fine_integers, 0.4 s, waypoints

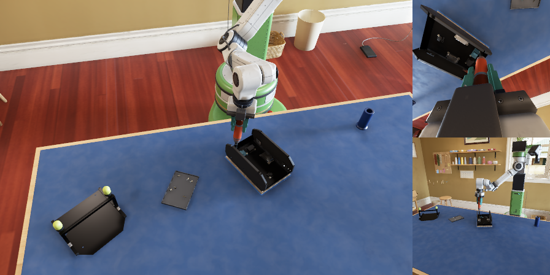R 762 -315 941, 0 -3 -100, -35 -93 3, 30. Base. Camera 1539 -594 1819, -64 13 -75, 20 98 0
76235,-31500,94100,30595,-5605,98,2977,0,0,0

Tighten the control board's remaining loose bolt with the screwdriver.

76935,-28622,96744,30843,-5685,26,0,-2,9,5
